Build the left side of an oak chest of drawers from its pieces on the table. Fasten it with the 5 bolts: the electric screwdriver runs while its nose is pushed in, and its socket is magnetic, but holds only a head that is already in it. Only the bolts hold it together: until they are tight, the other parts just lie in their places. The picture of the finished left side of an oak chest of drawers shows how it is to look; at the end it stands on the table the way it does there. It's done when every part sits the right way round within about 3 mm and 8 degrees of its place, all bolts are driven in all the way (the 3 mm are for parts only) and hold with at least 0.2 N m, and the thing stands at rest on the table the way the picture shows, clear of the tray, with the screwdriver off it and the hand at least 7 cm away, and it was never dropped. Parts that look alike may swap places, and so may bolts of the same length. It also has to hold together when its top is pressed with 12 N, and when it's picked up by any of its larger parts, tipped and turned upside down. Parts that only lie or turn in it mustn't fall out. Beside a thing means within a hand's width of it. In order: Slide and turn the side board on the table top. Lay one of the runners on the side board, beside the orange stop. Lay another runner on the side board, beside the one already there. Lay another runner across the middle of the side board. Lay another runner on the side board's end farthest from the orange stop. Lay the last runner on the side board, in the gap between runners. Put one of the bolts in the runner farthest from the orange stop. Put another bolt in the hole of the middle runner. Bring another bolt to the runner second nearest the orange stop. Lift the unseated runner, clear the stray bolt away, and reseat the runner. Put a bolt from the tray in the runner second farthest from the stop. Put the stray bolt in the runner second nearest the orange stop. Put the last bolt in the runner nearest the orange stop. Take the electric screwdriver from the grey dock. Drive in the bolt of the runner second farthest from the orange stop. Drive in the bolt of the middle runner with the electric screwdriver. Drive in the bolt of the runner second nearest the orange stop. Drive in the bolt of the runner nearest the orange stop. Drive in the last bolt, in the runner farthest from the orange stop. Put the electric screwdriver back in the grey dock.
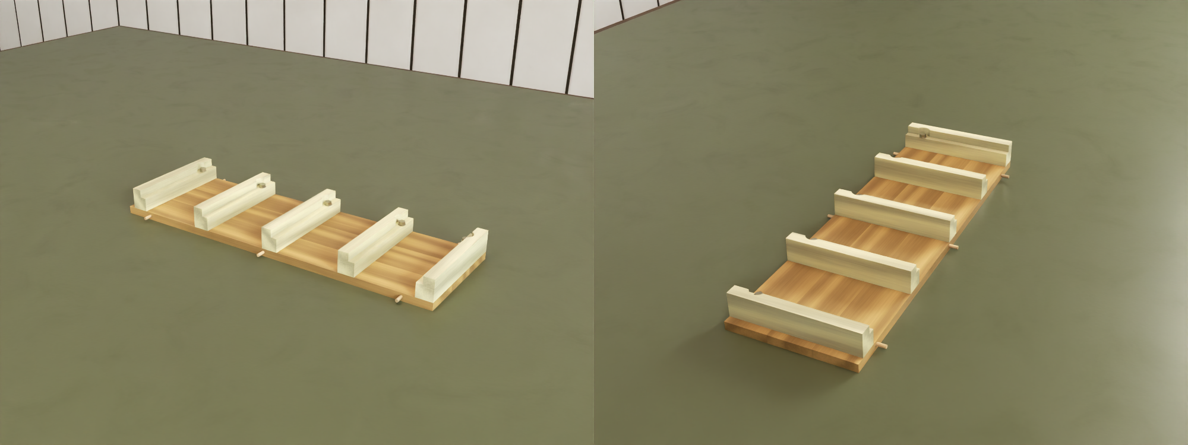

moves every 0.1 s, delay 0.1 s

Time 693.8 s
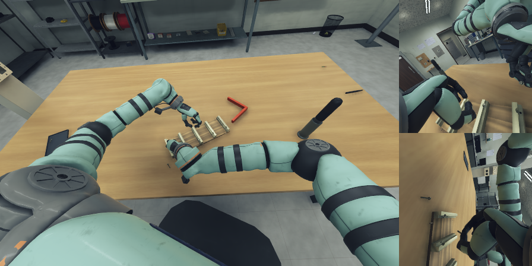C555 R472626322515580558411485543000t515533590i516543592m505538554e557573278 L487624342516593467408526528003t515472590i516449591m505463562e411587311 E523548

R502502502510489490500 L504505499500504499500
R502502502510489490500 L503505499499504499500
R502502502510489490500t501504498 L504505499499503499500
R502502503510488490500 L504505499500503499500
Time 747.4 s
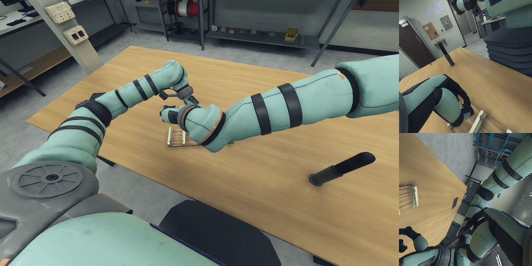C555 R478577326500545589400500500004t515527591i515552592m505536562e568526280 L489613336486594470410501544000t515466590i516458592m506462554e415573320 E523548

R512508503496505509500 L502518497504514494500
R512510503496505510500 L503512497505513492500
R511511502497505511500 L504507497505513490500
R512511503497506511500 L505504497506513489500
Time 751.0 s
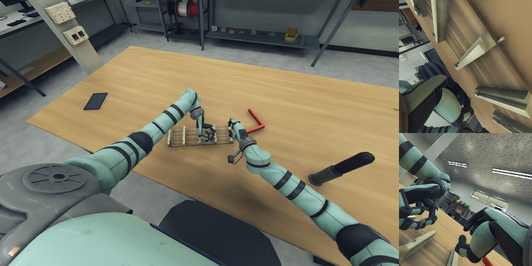C555 R526627342468569566500431572004t515527591i515552592m505536562e586608239 L510632333585539466547469582000t515466590i516458592m506462554e441601309 E523548

L500498499
hold
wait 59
L500499499500500499500
L500500499499499499500
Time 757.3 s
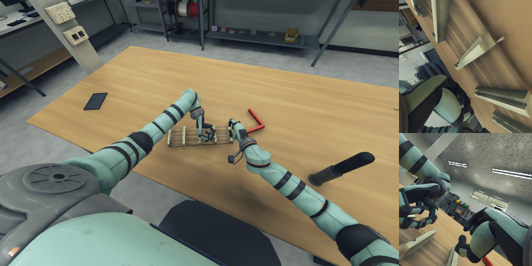C555 R526627342469569566500431572004t515527591i515552592m505536562e586608238 L510632333585539466547469582000t515466590i516458592m506462554e441601309 E523548

L500501498498498498500
L499501498497498498500
L499501499496498498500
L500501500497498498500
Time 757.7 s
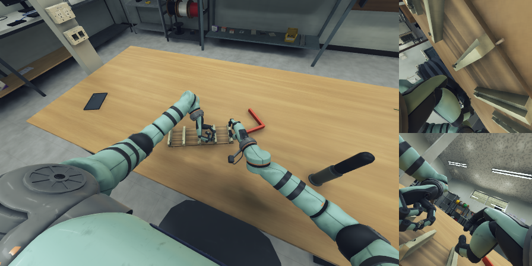C555 R526627342469569566500431572004t515527591i515552592m505536562e586608238 L510633333587536466544471585000t515466590i516458592m506462554e441602308 E523548

L500501500498498498500
hold
hold
L500498498500500500500
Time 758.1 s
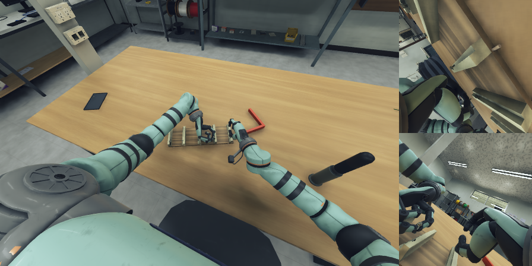C555 R526627342469569566500431572004t515527591i515552592m505536562e586608238 L510634333589533467542473587000t515466590i516458592m506462554e441602308 E523548

hold
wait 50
R504495498
R509492496
R516487492
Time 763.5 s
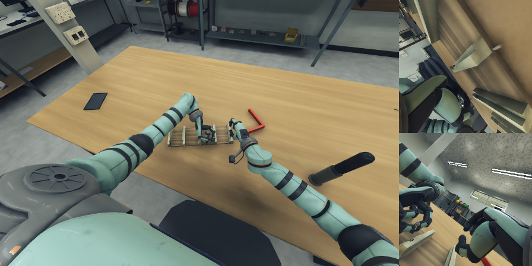C555 R528626341469569566500431572004t515527591i515552592m505536562e587607238 L510634333589533467542473587000t515466590i516458592m506462554e441602308 E523548

R524482489 L500499498
R526481488 L498498493
R524483489e524485492 L495496486
R517488492 L490495476
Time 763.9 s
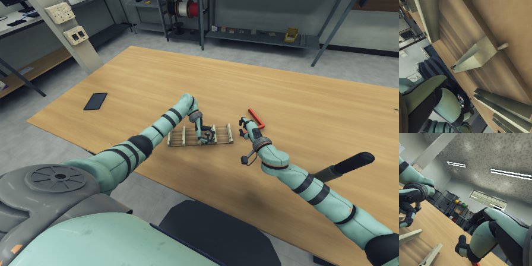C555 R537620337469569566500431572004t515527591i515552592m505536562e596603234 L509633332589533467542473587000t515466590i516458592m506462554e440603307 E523548

R509493495 L485495468
R504496497 L484497466
L485500469
L490504477500500501500
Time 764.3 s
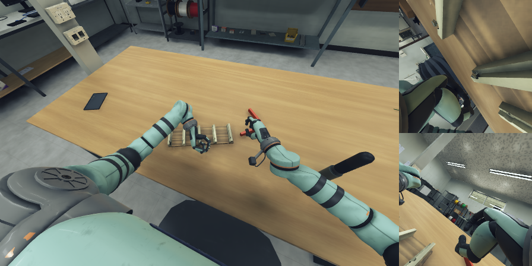C555 R542617335469569566500431572004t515527591i515552592m505536562e602600232 L503632319589533468542472587000t515466590i516458592m506462554e429609298 E523548

L495508486501500503500
L498510493502499507500
L501509497504497510500
L502507498506496513500
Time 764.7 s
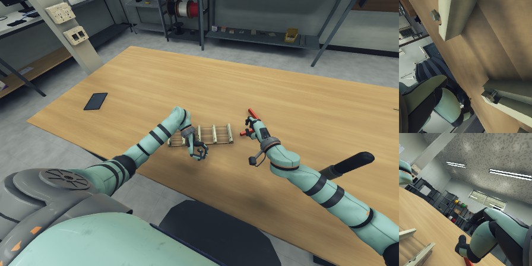C555 R542617335469569566500431572004t515527591i515552592m505536562e602600232 L500637314586541471542473587000t515466590i516458592m506462554e425611293 E523548

L502506497507496515500
L502505497507495516500
L502504498507495515500
L502504499507496514500
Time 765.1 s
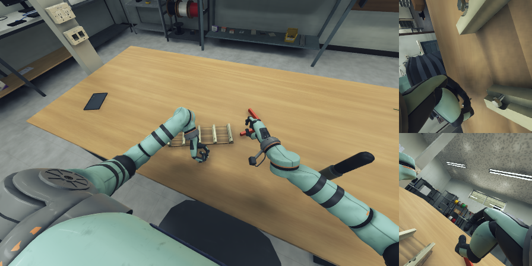C555 R542617335469569566500431572004t515527591i515552592m505536562e602600232 L501641313577562482542473587000t515466590i516458592m506462554e425611293 E523548

L501504498506497513500
L501502498504497509500
L500500499502498505500i501503498
L500499499501499502500t500499499i500500499m500500502
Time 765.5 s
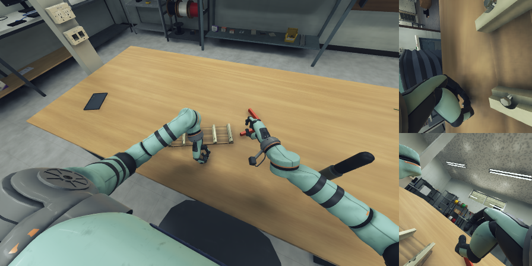C555 R542617335469569566500431572004t515527591i515552592m505536562e602600232 L501643313566575491542473587000t515466590i516458592m506462554e426610295 E523548

L500499499t500503500i499495500m500501504
Lt500506500i499491500m500500505
Lt500506501m500500503
Lm500500502
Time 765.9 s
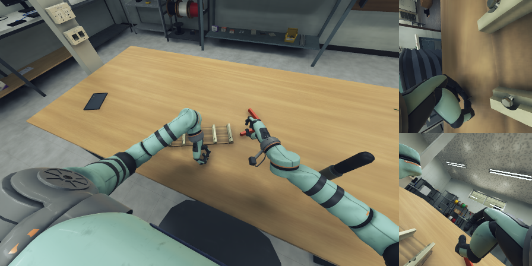C555 R542617335469569566500431572004t515527591i515552592m505536562e602600232 L501643313565575492542473587000t515470590i516452591m506463558e426610295 E523548

Li499496501m500500502
Lm500501503
Li499497501m500500502
hold
Lm500500501
